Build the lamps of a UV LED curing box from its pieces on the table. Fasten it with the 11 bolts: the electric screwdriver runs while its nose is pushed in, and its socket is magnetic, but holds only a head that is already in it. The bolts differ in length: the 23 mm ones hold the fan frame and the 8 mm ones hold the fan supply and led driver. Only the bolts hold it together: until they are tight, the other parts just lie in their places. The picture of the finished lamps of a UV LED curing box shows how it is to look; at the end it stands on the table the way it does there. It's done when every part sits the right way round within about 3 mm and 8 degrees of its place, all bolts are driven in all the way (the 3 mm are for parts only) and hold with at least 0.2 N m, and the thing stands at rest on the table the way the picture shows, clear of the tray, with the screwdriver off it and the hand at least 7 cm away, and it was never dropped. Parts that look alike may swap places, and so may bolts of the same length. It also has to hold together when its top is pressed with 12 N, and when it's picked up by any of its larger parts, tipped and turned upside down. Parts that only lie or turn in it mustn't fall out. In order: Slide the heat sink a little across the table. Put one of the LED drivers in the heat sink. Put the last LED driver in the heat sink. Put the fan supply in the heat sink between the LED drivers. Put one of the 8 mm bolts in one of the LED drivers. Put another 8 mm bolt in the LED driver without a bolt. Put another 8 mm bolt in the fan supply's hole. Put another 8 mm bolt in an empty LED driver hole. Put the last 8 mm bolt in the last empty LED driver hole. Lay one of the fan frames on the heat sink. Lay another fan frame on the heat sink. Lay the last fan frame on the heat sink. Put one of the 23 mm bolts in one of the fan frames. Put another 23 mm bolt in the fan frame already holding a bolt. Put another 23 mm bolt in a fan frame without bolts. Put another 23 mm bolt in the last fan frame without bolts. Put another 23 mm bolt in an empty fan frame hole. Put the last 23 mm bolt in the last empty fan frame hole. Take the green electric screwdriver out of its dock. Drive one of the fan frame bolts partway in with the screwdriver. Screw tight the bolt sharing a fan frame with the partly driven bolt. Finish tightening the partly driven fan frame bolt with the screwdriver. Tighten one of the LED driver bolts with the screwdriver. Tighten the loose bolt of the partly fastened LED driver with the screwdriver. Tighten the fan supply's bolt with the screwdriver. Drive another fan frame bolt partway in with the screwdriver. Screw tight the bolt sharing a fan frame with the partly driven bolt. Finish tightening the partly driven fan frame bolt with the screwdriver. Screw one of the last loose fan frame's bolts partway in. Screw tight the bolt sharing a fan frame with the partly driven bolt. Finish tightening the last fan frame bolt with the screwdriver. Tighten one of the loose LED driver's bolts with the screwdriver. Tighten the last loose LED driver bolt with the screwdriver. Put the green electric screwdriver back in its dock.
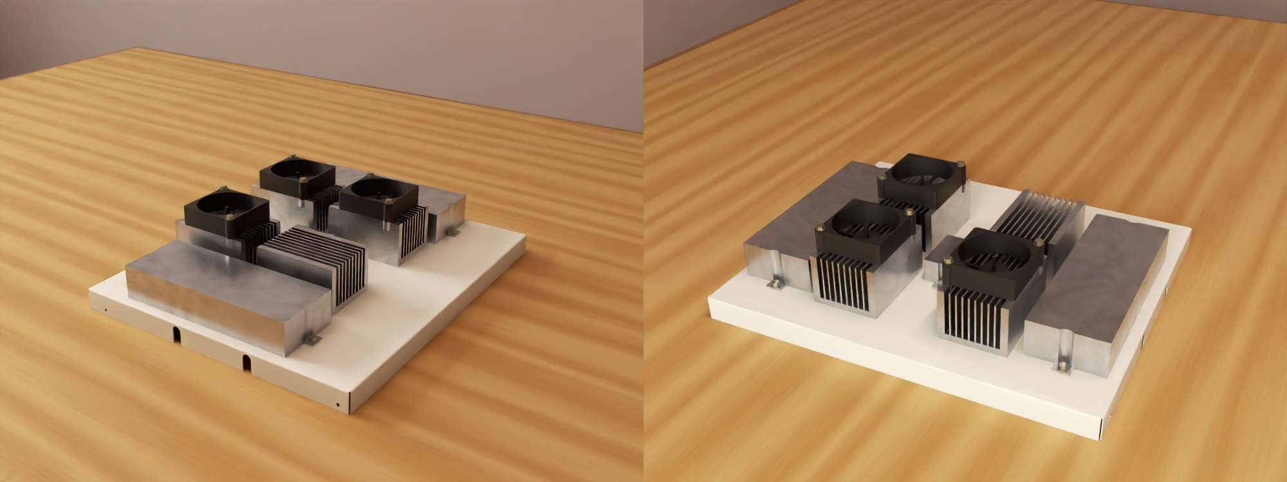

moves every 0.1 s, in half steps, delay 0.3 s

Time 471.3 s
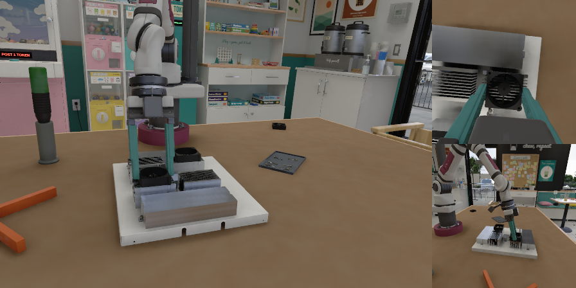C517 R473559380509597476406500466052

hold
hold
hold
hold
hold
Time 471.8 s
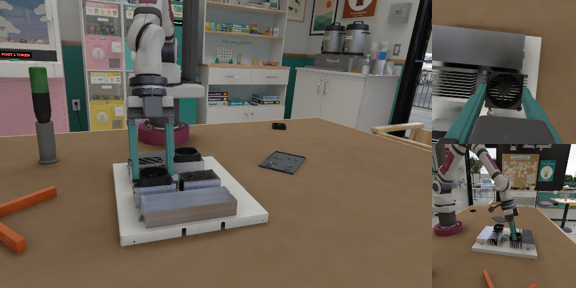C517 R473559380509597476406500466052

hold
hold
hold
hold
hold
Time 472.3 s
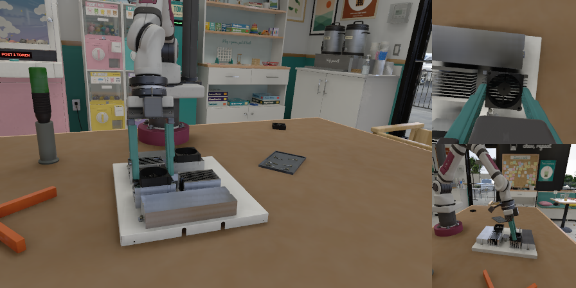C517 R473559380509597476406500466052

hold
hold
hold
hold
hold
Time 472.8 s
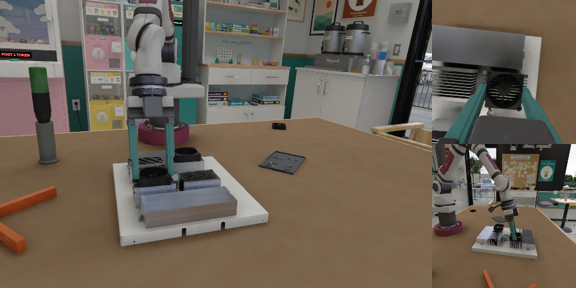C517 R473559380509597476406500466052

hold
hold
hold
hold
hold
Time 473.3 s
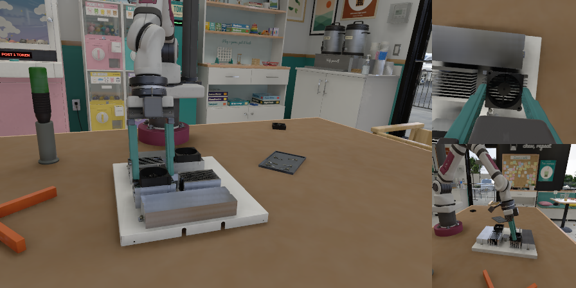C517 R473559380509597476406500466052

hold
hold
hold
hold
hold
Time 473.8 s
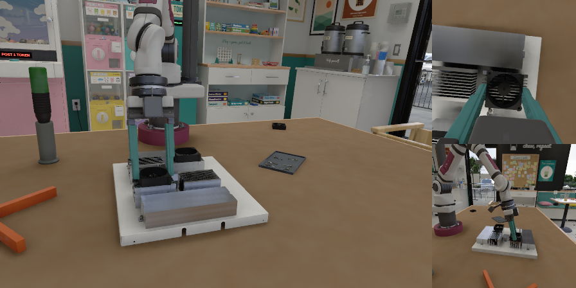C517 R473559380509597476406500466052

hold
hold
hold
hold
hold
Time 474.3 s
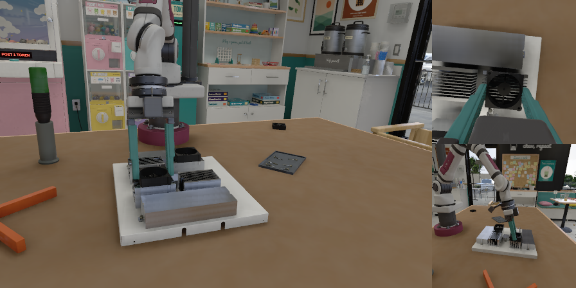C517 R473559380509597476406500466052

hold
hold
hold
hold
hold
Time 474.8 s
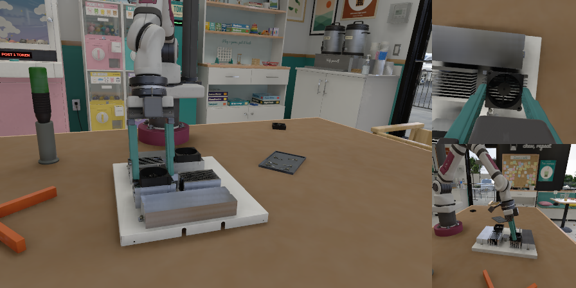C517 R473559380509597476406500466052

hold
hold
hold
hold
hold
